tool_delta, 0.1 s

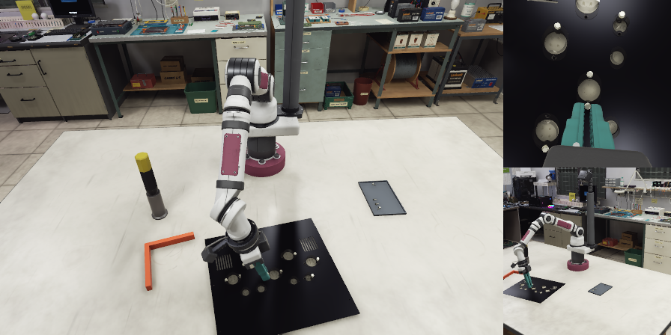R 8 652 416, 27 96 6, 23 -1 -97, 6. Camera 675, -2 62 78, 100 3 0

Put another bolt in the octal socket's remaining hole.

R500500500500500500515
